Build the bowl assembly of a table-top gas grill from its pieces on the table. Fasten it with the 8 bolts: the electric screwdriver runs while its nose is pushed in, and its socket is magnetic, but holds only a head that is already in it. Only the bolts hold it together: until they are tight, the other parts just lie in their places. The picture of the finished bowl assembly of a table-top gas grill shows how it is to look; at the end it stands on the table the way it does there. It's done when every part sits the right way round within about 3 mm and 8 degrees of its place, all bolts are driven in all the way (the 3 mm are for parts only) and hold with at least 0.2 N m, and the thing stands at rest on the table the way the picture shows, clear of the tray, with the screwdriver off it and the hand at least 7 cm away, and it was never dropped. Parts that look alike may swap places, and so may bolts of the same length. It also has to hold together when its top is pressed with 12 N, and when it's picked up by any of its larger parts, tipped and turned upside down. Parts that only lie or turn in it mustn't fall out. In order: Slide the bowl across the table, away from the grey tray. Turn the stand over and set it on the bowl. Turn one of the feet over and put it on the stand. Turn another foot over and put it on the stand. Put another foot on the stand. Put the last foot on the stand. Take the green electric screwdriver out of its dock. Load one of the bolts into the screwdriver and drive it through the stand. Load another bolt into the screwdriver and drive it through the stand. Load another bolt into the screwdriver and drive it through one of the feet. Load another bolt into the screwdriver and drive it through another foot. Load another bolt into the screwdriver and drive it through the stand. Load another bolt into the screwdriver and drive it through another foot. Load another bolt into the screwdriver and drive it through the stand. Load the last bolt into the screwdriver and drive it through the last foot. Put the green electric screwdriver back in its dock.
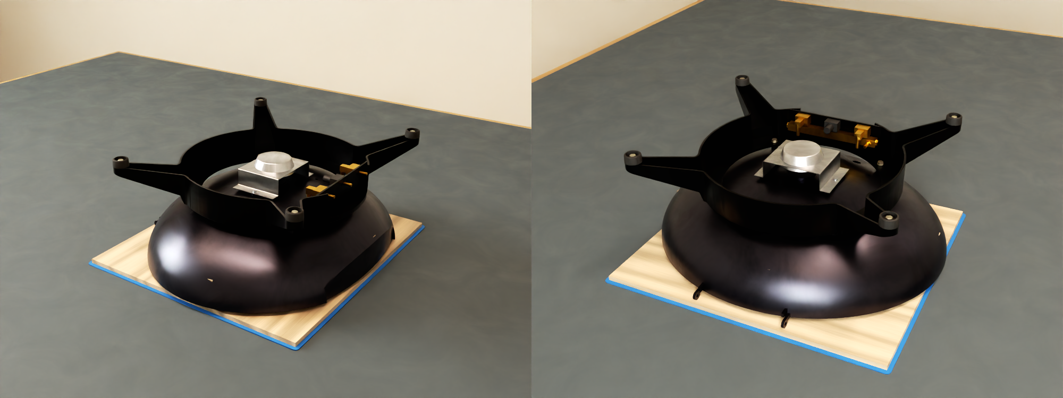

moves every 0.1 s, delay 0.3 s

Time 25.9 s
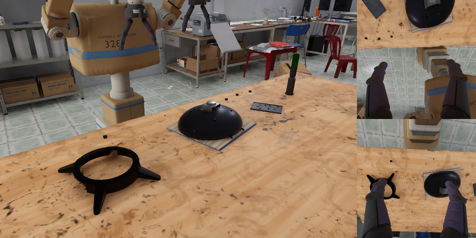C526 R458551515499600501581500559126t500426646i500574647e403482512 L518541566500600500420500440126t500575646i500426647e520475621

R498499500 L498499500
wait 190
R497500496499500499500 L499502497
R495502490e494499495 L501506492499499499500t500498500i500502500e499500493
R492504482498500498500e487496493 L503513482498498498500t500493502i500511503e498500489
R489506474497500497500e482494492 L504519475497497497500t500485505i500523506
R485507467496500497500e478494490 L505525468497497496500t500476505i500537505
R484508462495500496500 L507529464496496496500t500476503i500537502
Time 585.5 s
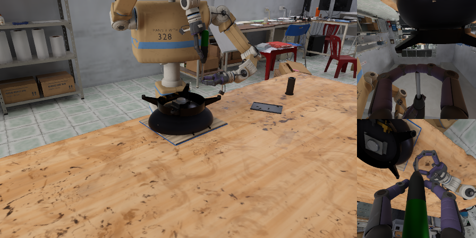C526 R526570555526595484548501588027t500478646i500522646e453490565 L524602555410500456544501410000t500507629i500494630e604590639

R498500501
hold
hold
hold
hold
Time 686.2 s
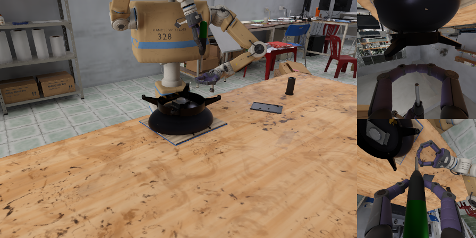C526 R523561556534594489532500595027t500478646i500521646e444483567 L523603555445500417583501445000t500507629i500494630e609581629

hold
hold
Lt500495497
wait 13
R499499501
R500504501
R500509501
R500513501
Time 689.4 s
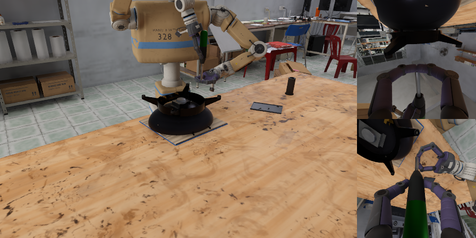C526 R524570556534593489532500595027t500478646i500521646e446487564 L523602555445500417583500445000t500507629i500494630e609580629

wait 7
R499499501500498500500
R498499501500490500500
R498499500500483500500
R498499498500480500500
R498498498501480500500 Li500510493
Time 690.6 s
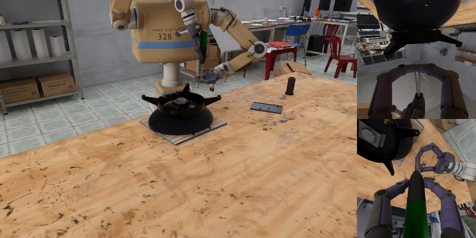C526 R524571556534594489531500595027t500478646i500521646e446487564 L523602555445500417583500445000t500507629i500494630e609581629

R499498499501480500500
R500498499500480500500
R500498500500480500500
R500498500500480500500
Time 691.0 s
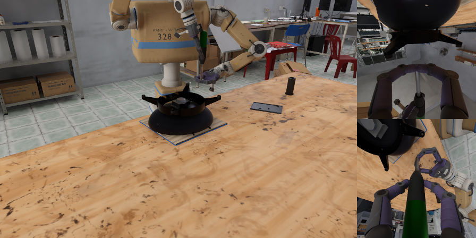C526 R524571555535594499506499600027t500478646i500521646e444489562 L523602555445500417583501445000t500507629i500494630e609581629

R499498501500480499500e505502501
R499499501500480499500
R498498500500480500500
R498498500500480500500
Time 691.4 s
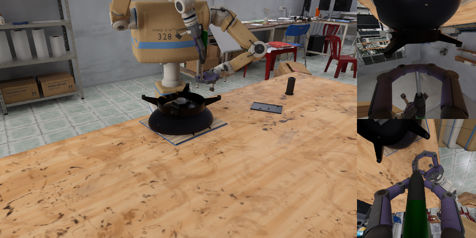C526 R524571555533594509477499597027t500478646i500521646e445490561 L523602555445500417583501445000t500507629i500494630e609580629

R498499499500479500500
R498499499501480500500
R499499498501480500500
R500498499500483500500
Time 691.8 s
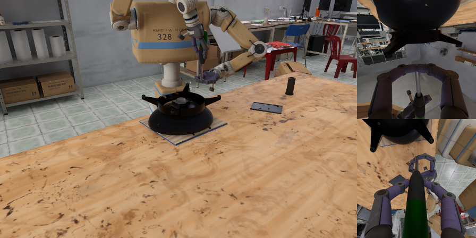C526 R524571555530594517454499589027t500478646i500521646e447491561 L523602555445500417583500445000t500507629i500494630e609581629

R500499500499490500500 L499499501
hold
R498499501500500499500
hold
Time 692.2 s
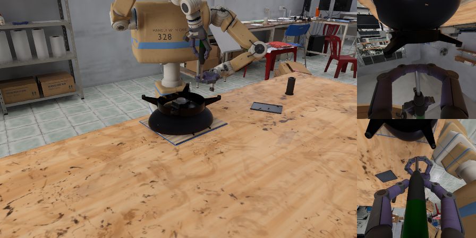C526 R524571555523593527429497570027t500478646i500521646e452493562 L523602555445500417583501445000t500507629i500494630e609581629

hold
hold
hold
R499498501
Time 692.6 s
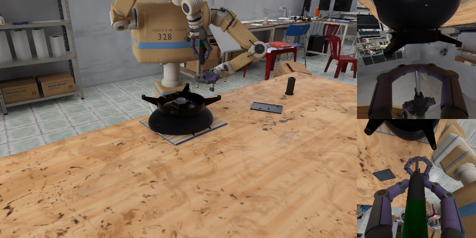C526 R524571555523593528427498568027t500478646i500521646e452493562 L523602555445500417583501445000t500507629i500494630e609581629

R499496502
hold
R498496501
hold
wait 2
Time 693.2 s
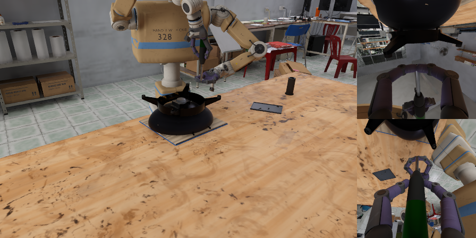C526 R524571555523593527427498568027t500478646i500521646e453493563 L523602555445500417583501445000t500507629i500494630e609581629

hold
Lt500496498i500507495
Lt500499500i500502499
Lt500501500i500499500
Lt500504500i500497500
Li500497500
Lt500502500i500497500
